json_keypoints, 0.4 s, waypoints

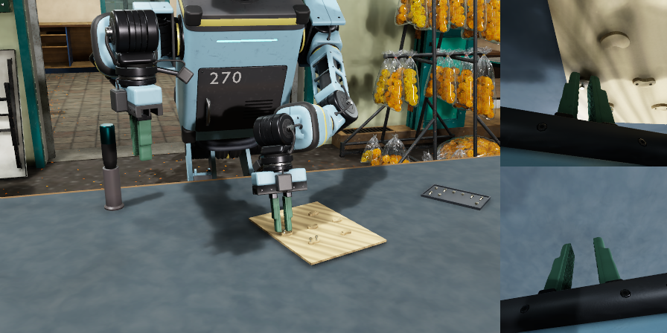R 681 -321 238, 1 0 -100, 96 27 1, 26. L 613 -31 26, 33 1 -95, -1 100 1, 12. Base. Camera 1589 -350 513, -92 23 -32, 24 97 0
{"right": {"points": [679.0, -320.3, 357.9, 658.3, -326.8, 237.7, 702.9, -314.4, 238.2]}, "left": {"points": [573.7, -32.0, 139.1, 612.7, -14.5, 25.8, 612.9, -46.7, 25.5]}, "base": [0.0, 0.0, 0.000]}

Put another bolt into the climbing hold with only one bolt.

{"right": {"points": [680.1, -320.5, 358.0, 658.4, -327.0, 237.9, 702.8, -314.2, 238.0]}, "left": {"points": [573.7, -32.0, 143.1, 612.7, -14.5, 29.8, 612.9, -46.7, 29.5]}}
